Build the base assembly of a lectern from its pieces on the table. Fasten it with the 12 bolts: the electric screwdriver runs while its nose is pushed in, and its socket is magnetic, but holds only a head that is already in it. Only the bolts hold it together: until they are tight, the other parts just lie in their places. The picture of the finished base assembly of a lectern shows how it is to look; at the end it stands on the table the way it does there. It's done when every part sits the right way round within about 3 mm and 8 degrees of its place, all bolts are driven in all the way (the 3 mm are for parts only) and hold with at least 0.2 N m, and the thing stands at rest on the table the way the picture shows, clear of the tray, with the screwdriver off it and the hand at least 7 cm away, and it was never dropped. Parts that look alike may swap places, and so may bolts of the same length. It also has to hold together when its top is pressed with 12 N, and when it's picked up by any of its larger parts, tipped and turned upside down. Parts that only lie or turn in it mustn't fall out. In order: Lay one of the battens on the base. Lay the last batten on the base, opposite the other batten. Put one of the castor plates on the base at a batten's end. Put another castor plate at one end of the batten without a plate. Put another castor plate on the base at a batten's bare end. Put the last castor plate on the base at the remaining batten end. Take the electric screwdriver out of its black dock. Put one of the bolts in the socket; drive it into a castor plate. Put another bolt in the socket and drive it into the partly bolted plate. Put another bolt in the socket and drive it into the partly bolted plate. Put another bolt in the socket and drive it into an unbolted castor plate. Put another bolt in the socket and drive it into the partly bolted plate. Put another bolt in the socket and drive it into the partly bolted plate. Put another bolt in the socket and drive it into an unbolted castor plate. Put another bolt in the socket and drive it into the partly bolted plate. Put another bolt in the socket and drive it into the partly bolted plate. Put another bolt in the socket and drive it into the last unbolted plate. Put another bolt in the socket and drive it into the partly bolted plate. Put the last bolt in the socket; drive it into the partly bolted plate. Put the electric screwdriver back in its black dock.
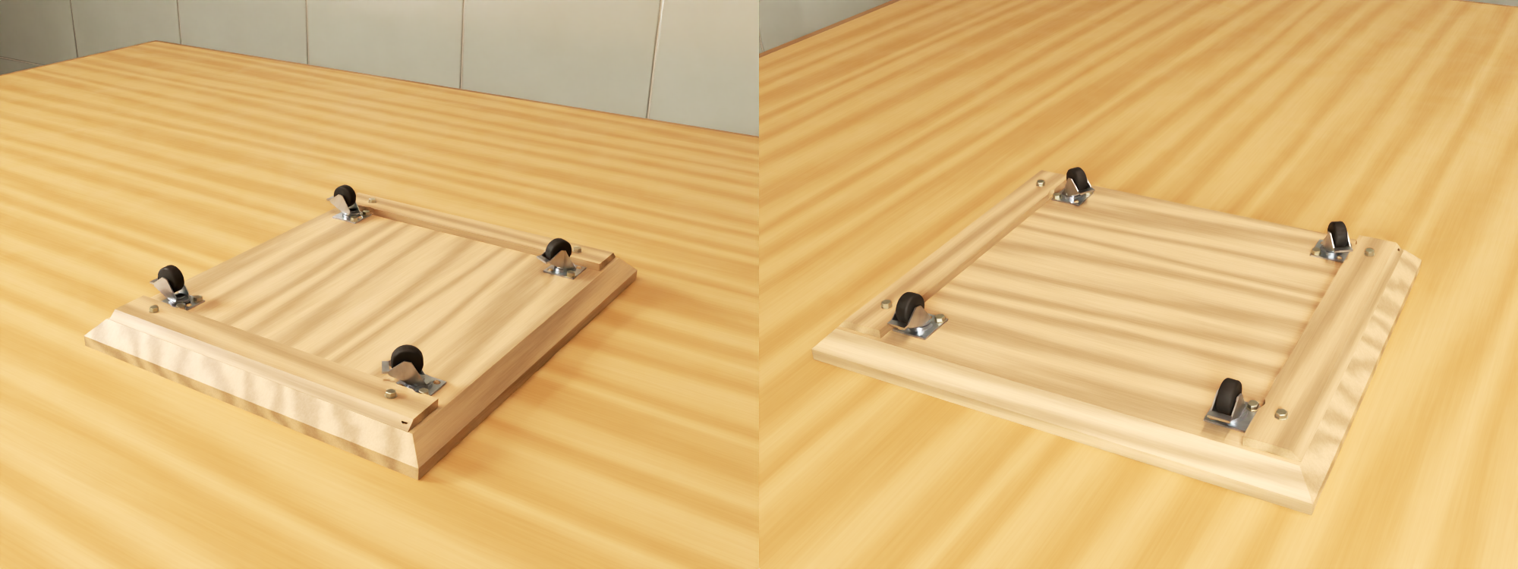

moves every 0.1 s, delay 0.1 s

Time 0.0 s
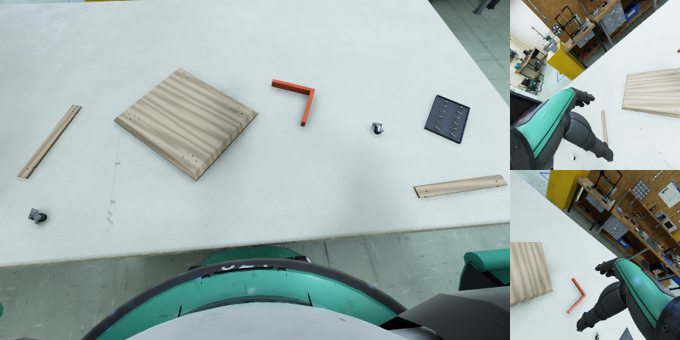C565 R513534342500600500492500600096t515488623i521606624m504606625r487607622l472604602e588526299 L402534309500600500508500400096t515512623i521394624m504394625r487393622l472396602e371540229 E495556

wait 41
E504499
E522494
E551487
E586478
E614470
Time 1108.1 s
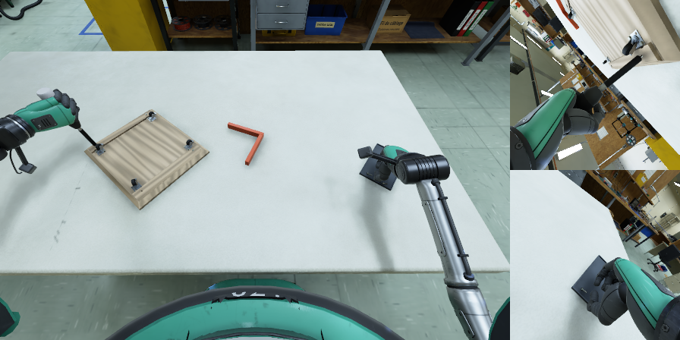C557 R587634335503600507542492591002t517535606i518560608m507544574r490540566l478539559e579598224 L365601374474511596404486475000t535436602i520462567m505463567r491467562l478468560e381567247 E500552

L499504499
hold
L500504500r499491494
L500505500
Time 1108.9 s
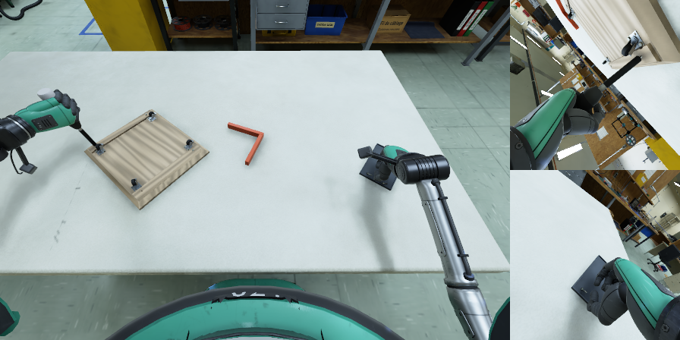C557 R587634335503600507542492591002t517535606i518560608m507544574r490540566l478539559e579598224 L365602374474511596404486475000t535436602i520462567m505463567r491467563l478468560e381567248 E500552

L499505499
hold
hold
hold
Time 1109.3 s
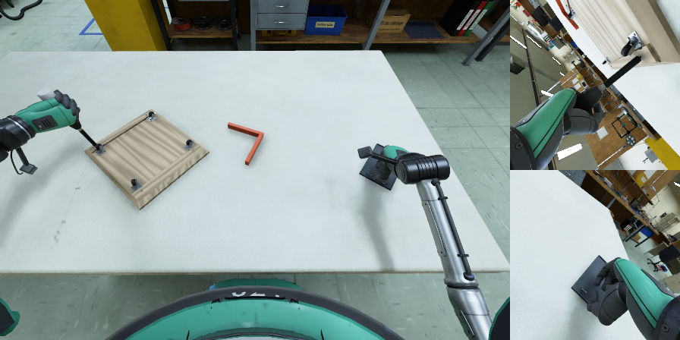C557 R587634335503600507542492591002t517535606i518560608m507544574r490540566l478539559e579598224 L365602374474511596404486475000t535436602i520462567m505463567r491467563l478468560e381567248 E500552

L500505499
Ll499490489
Lr499491493
hold
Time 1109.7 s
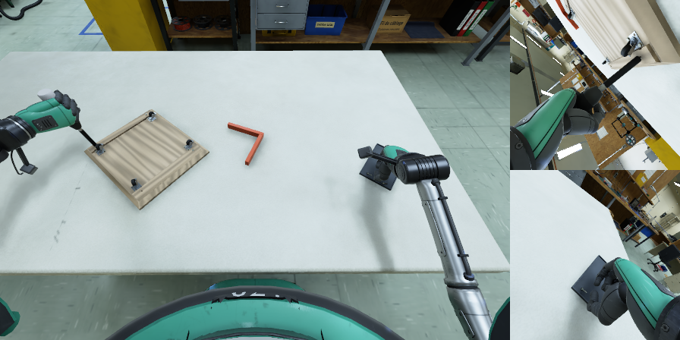C557 R587634335503600507542492591002t517535606i518560608m507544574r490540566l478539559e579598224 L365602374474511596404486475000t535436602i520462567m505463567r491467563l478468560e381567248 E500552

hold
L500505499
hold
hold
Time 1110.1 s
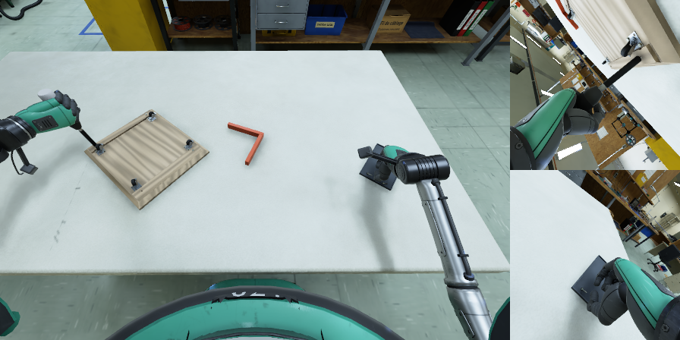C557 R587634335503600507542492591002t517535606i518560608m507544574r490540566l478539559e579598224 L365602374474511596404486475000t535436602i520462567m505463567r491467562l478468560e381567247 E500552

L500505500
Ll500490488
hold
L499505499
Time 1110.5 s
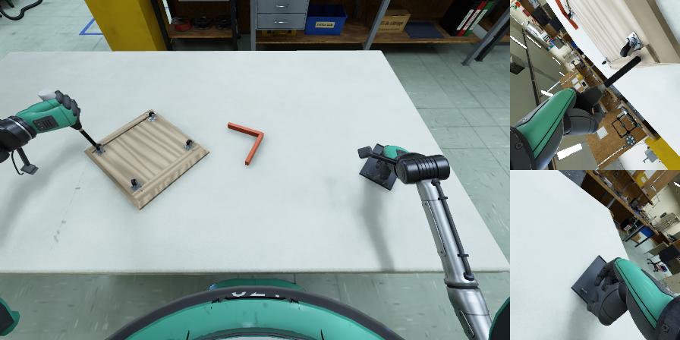C557 R587634335503600507542492591002t517535606i518560608m507544574r490540566l478539559e579598224 L365602374474511596404486475000t535436602i520462567m505463567r491467562l478468560e381567248 E500552

hold
hold
hold
L500505499
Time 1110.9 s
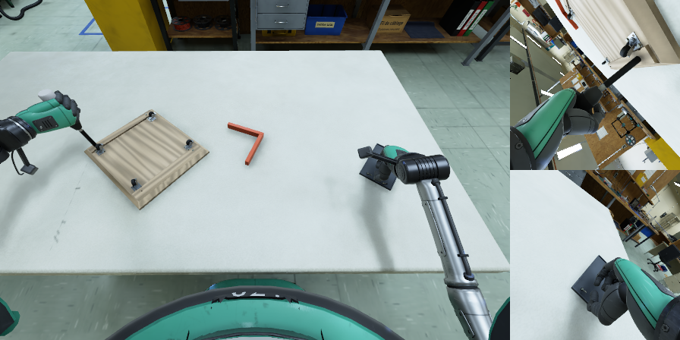C557 R587634335503600507542492591002t517535606i518560608m507544574r490540566l478539559e579598224 L365602374473511596404486475000t535436602i520462567m505463567r491467562l478468560e381567248 E500552

hold
hold
hold
L500505500
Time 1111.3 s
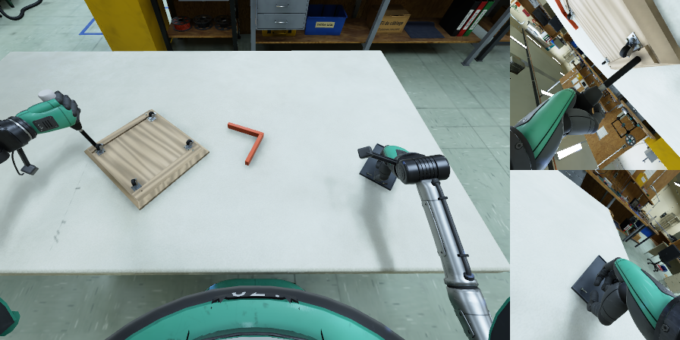C557 R587634335503600507542492591002t517535606i518560608m507544574r490540566l478539559e579598224 L365602374473511596404486475000t535436602i520462567m505463567r491467562l478468560e381568248 E500552

hold
L500505499
hold
hold
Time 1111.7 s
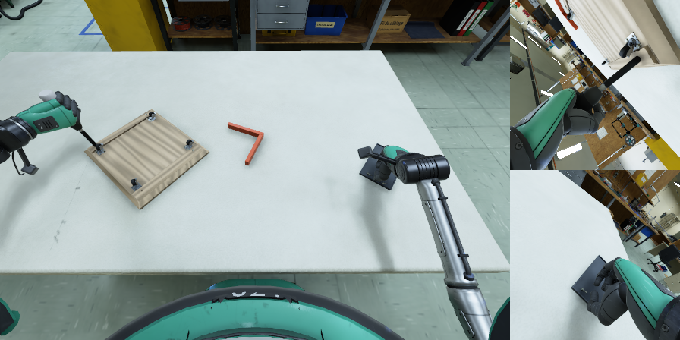C557 R587634335503600507542492591002t517535606i518560608m507544574r490540566l478539559e579598224 L365603374473511596404486475000t535436602i520462567m505463567r491467562l478468560e382568248 E500552

hold
L500505499r499491494
hold
hold
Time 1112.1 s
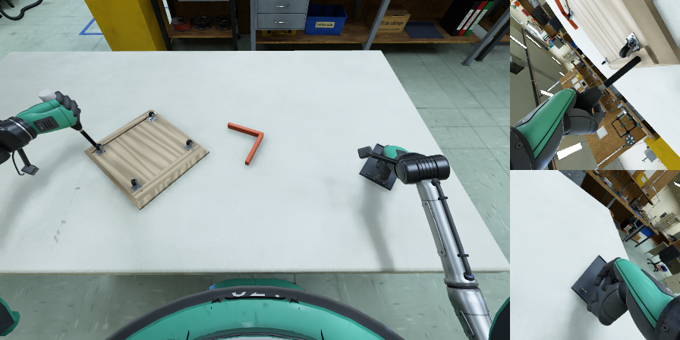C557 R587634335503600507542492591002t517535606i518560608m507544574r490540566l478539559e579598224 L365603374473511596404486475000t535436602i520462567m505464567r491467562l478469559e382568248 E500552

hold
hold
Ll500489489
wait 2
Lr499491494
L500504500
L500497500
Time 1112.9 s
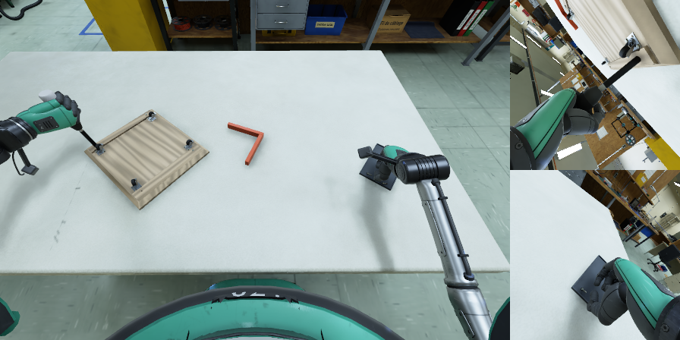C557 R587634335503600507542492591002t517535606i518560608m507544574r490540566l478539559e579598224 L365603374473511596404486475000t535436602i520462567m505463567r491467562l478468560e382568248 E500552

L500490500
L500491500
L499491500
hold
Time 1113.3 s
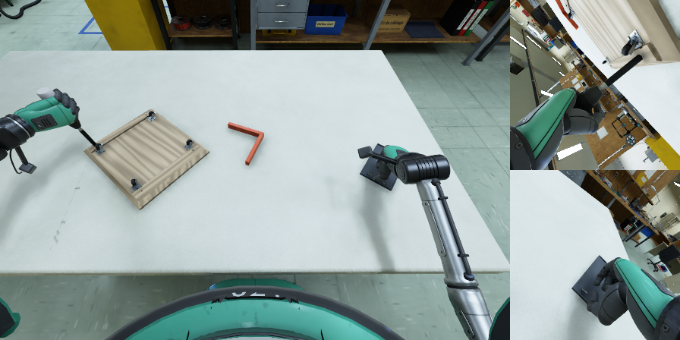C557 R588634334503600507542492591002t517535606i518560608m507544574r490540566l478539559e580598224 L365600374473510596404486475000t535436602i520462567m505463567r491467563l478468560e381566246 E500552

hold
hold
hold
Ll499490489
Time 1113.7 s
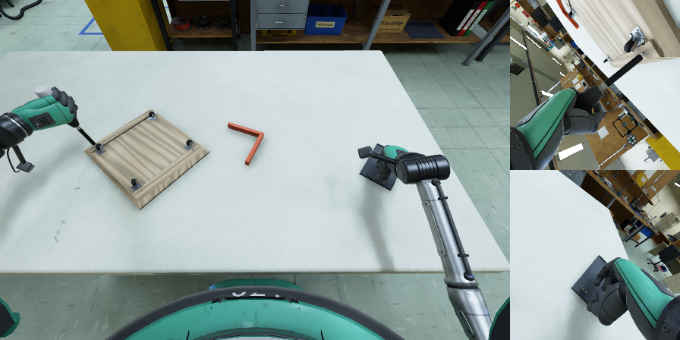C557 R588634334503600507542492591002t517535606i518560608m507544574r490540566l478539559e580598224 L365600374474510596404485475000t535436602i520462567m505463567r491467563l478468560e381566247 E500552

hold
hold
hold
Ll499490488
Lm500492494
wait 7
Lr498491493l500490488
hold
hold
hold
Lr499491493
hold
hold
hold
hold
hold
hold
Lr499491493
hold
hold
hold
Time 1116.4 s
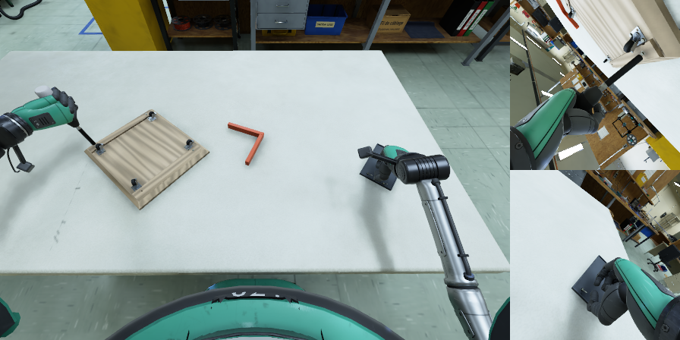C557 R587634334503600507542492591002t517535606i518560608m507544574r490540566l478539559e580598224 L365600374474510596404485475000t535436602i520462567m506463567r491467562l478468560e381566247 E500552

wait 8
Ll499490487
hold
hold
hold
Lm499491494
Ll500490488
Lr499491494
hold
hold
hold
hold
hold
hold
hold
R500500500
R499502500497500502500 Lm500491495
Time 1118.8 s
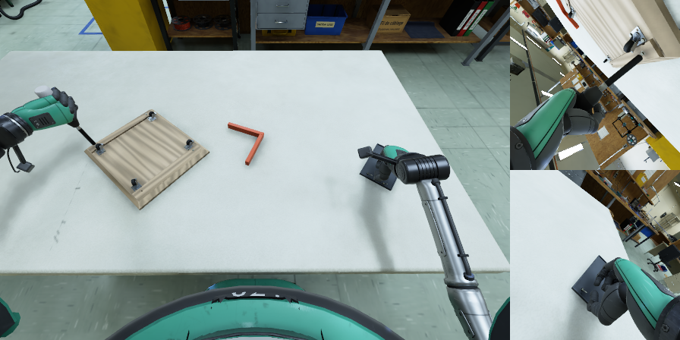C557 R587634334503600507542492591002t517535606i518560608m507544574r490540566l478539559e580598224 L365600374474510596404485475000t535436602i520462567m505464567r491467562l478469560e381566247 E500552

R498504501493501503500
R498506502489501505500
R497508503488501506500
R498508502491501505500
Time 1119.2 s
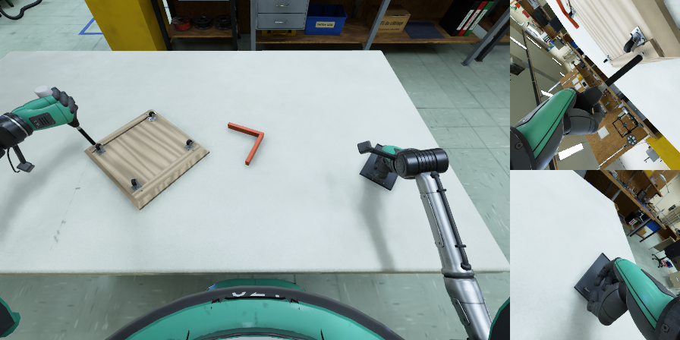C557 R587636335498600495543505590002t517535606i518560608m507544574r490540566l478539559e580598232 L365600374474510596404485475000t535436602i520462567m505463567r491467562l478469560e381566247 E500552

R499507501495500502500
R500505500498500501500
R500503500
R500501500
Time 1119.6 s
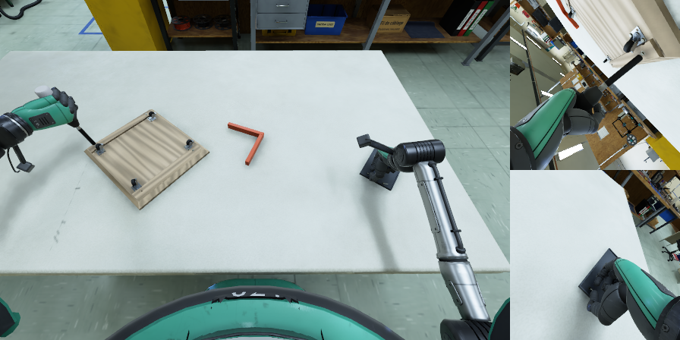C557 R586639335494599488543513589002t517535606i518560608m507544574r490540566l478539559e580598234 L365600374474510596404485475000t535436602i520462567m505463567r491467562l478469560e381566247 E500552

Lm500492494
Ll500490489
hold
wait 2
R501501500
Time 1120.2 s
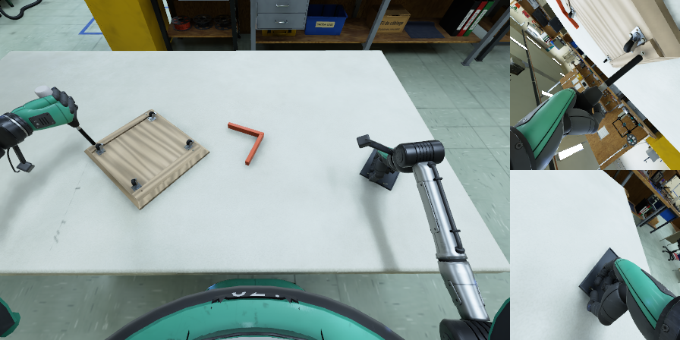C557 R586639335494599488543513589002t517535606i518560608m507544574r490540566l478539559e580598234 L365600374474510596404485475000t535436602i520462567m506463567r491467562l478468560e381566247 E500552

R501502500
R500502500
R500502499
R500503499
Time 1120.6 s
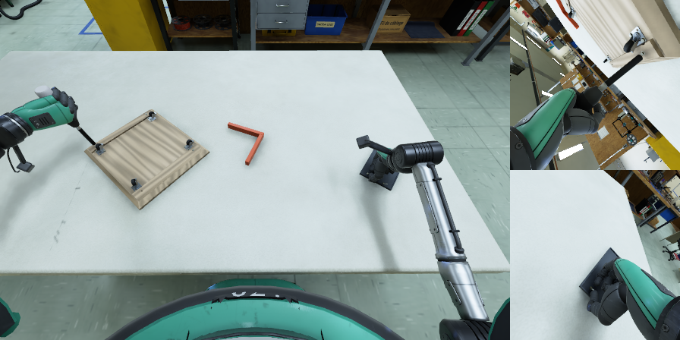C557 R586640335494599488543513589002t517535606i518560608m507544574r490540566l478539559e580598234 L365600374474510596404485475000t535436602i520462567m506463567r491467562l478468560e381566247 E500552

R500503499
R500503499t500505500i500496500
hold
Ri500496501
